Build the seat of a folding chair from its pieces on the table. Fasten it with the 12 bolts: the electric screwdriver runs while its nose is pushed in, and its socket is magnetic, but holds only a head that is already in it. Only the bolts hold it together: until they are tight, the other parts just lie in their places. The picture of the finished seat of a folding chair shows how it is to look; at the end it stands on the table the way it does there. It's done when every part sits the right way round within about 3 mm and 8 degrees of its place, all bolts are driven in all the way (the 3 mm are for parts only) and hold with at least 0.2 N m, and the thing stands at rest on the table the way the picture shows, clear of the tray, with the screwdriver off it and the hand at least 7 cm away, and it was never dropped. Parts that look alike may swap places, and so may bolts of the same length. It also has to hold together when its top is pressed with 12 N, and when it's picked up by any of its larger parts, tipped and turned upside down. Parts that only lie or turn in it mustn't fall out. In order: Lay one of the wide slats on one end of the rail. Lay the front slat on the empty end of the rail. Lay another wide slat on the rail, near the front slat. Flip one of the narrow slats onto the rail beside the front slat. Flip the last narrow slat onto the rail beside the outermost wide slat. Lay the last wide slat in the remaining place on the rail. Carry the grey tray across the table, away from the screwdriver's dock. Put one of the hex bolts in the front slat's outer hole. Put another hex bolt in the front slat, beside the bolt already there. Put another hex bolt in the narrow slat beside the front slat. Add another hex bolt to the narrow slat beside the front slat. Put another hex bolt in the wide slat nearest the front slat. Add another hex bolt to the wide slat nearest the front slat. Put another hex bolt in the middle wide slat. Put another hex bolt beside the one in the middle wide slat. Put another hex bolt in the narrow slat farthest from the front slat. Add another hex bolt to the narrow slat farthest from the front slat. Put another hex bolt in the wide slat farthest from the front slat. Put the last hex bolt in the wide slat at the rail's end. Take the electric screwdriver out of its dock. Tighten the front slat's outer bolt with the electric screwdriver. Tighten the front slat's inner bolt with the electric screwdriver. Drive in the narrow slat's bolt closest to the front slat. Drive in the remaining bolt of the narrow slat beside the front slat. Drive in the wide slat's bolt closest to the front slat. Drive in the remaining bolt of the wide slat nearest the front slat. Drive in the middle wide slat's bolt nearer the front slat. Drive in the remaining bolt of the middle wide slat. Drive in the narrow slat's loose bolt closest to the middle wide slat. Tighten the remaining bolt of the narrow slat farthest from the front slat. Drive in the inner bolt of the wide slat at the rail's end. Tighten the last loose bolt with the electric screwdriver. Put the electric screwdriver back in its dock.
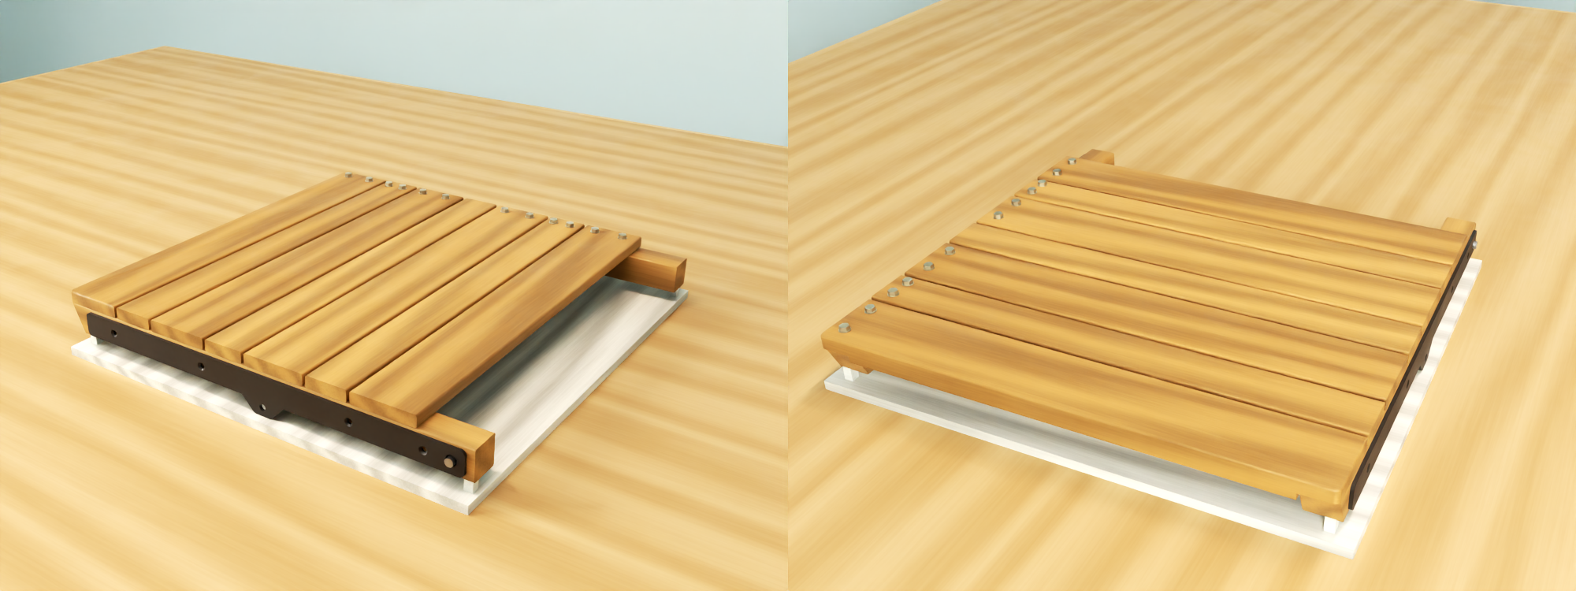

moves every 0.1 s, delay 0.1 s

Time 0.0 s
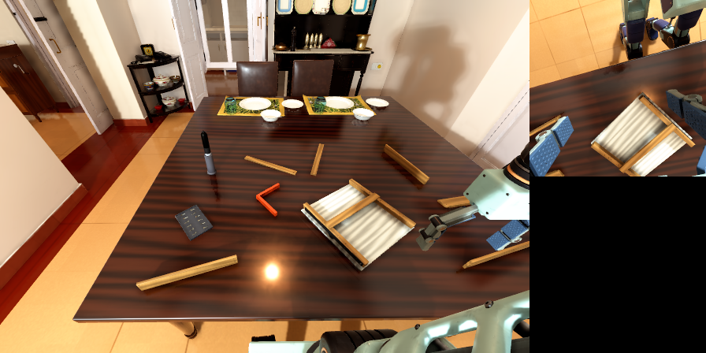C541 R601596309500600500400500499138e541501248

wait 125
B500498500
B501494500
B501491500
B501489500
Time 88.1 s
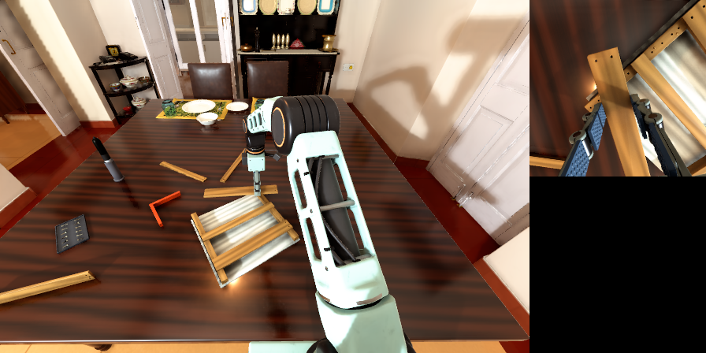C541 R487646405501600502520502402042e514541329

R470501504500476500500
R477505502500482500500
R484509501500487501500
R492513501500494501500
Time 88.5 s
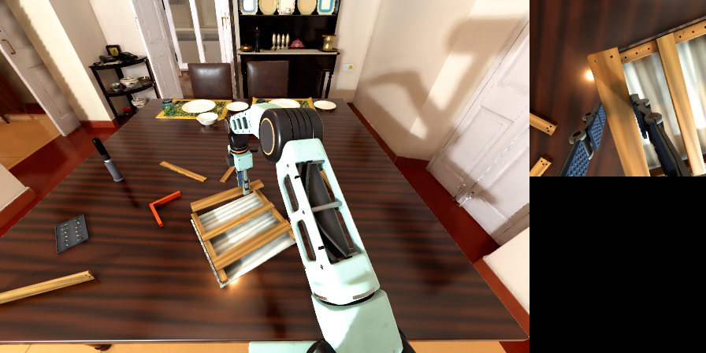C541 R476648406501600501550501414042e511546332

R497513501500498500500
R499507500
R500501500
hold
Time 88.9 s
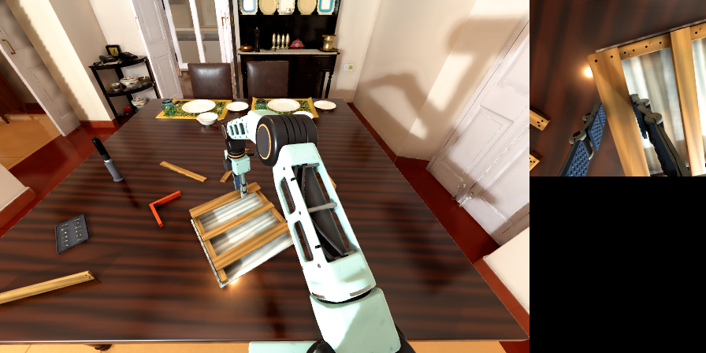C541 R474652406500600501554501416042e510548333

hold
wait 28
R500501500
R500502500499500500500
R500503500
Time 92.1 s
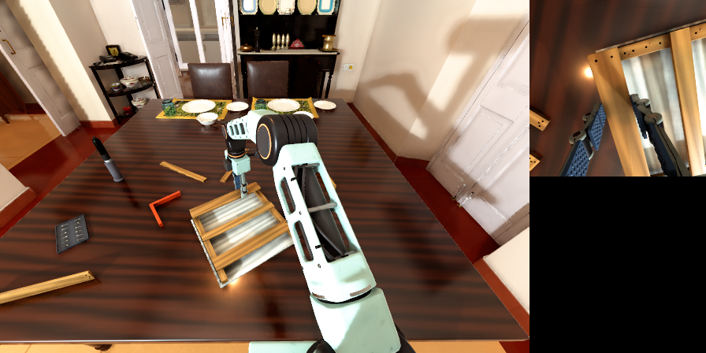C541 R474652406500600501554501416042e510549333

R500504500
R500504500
R500503500
R500502500
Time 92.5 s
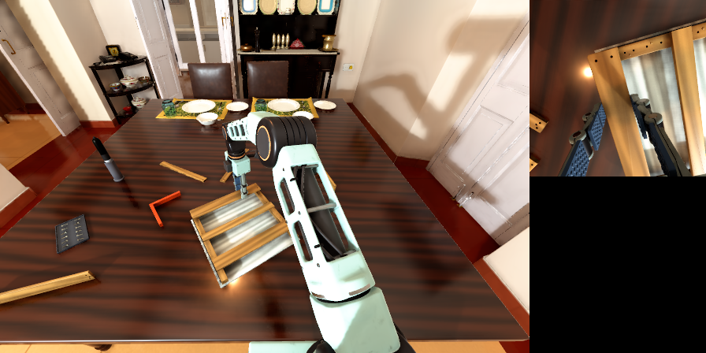C541 R474654406500600500554500416042e510550333

R500502500
R500502500
R500502500
R500503500
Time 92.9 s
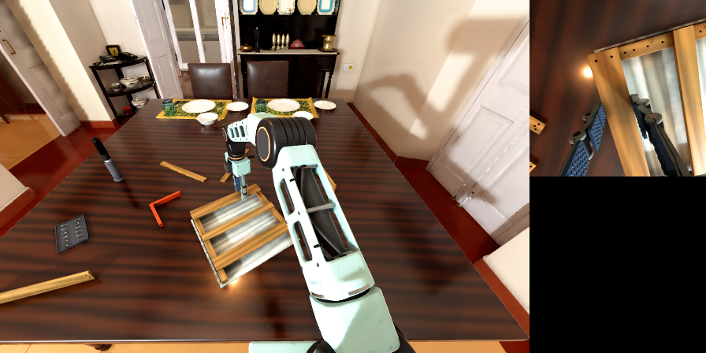C541 R474655406500600500554500416042e510550334

R500503500
R500502500
R500502500
R500502500
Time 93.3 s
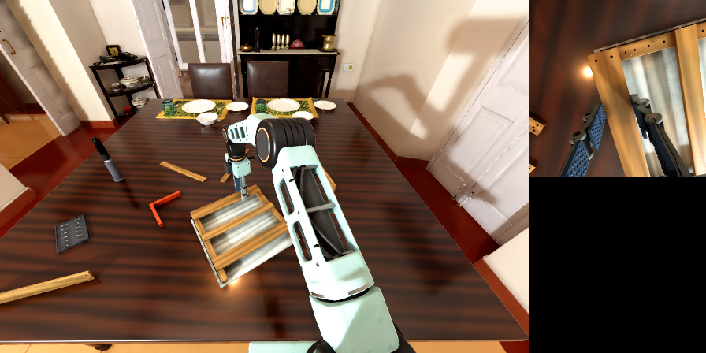C541 R474656406500600500554500416042e510551334

hold
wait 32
R500501499
R501501499501499499500
hold
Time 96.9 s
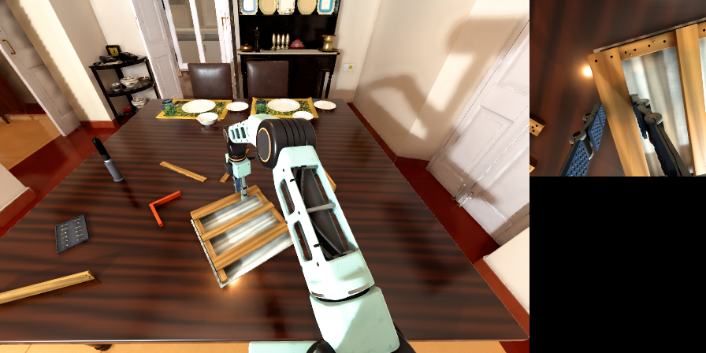C541 R474656406500600500554500416042e510551334

R500500499500500499514
R500500499500499500510
R500500500500499500500
hold
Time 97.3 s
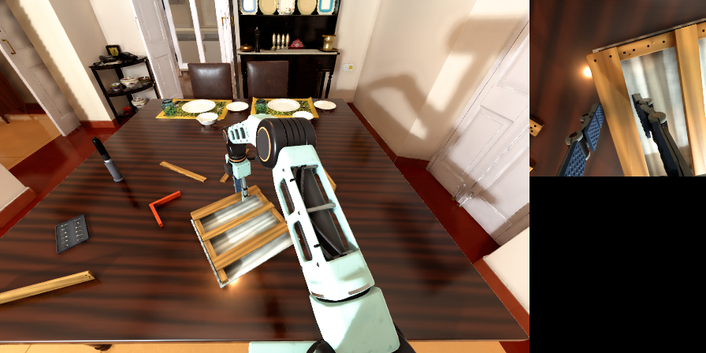C541 R475656406500600501554501416052e510550334

hold
hold
hold
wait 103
R500492500500501500500
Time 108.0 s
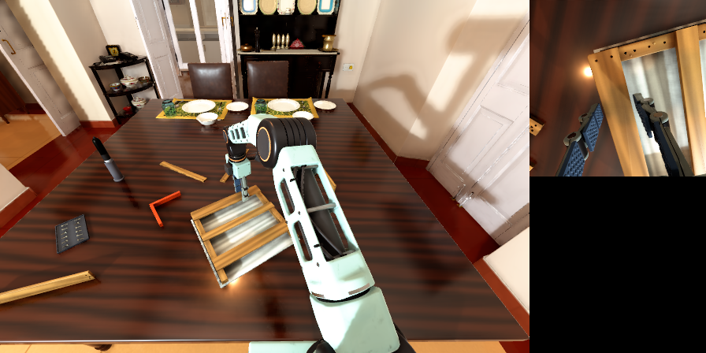C541 R475656406500600501555500416053e510550334

R502482500500502500481e498490494
R508478502502505500500
R514483505503511501500
R525490509504518502500
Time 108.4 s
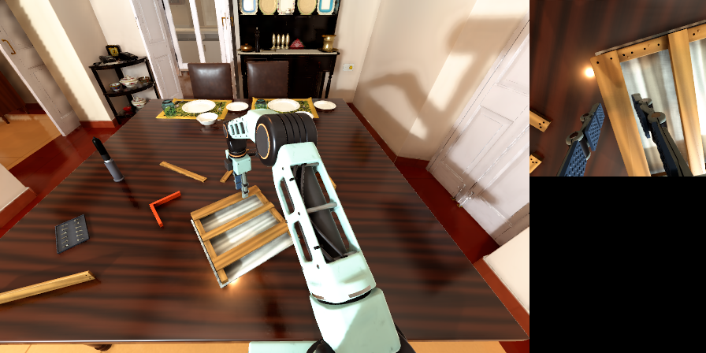C541 R476651406500600502551502414041e510547332

R533496513506524503500
R537499514507528504500
R538498515507529505500
R539498514507529506500
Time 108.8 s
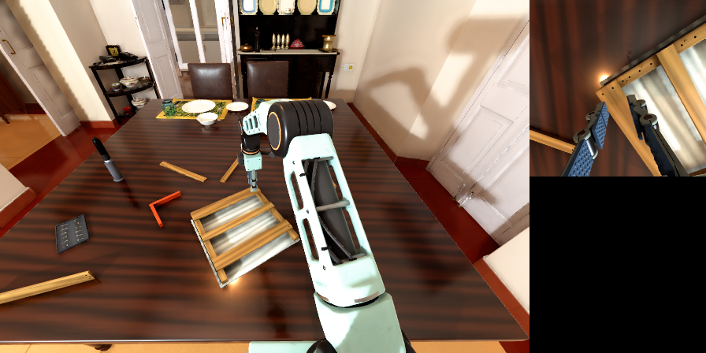C541 R491648412498599512514512402034e517539329

R540498514507529507500
R538498514506528508500
R538498514506528508500
R539499514506528509500
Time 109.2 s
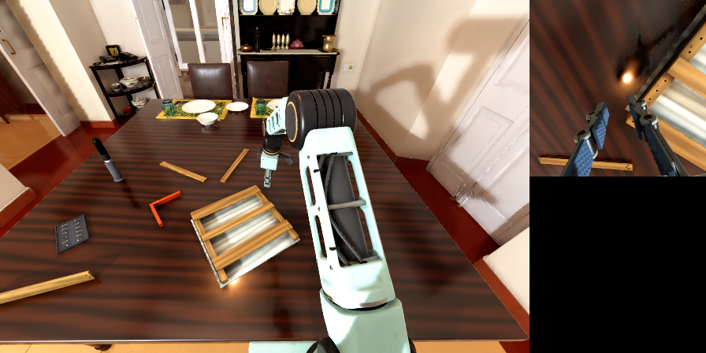C541 R507647419494597523470520407034e524535327

R540499514506528510500
R540499514506528511500
R539499514506528512500
R538498514505527512500
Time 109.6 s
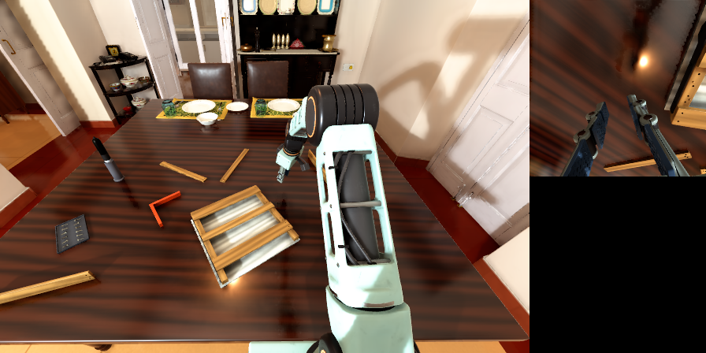C541 R525646425492593535431520430034e533534327

R538498515505526513500
R536499514505524513500
R531500511504521512500
R523500508503516509500
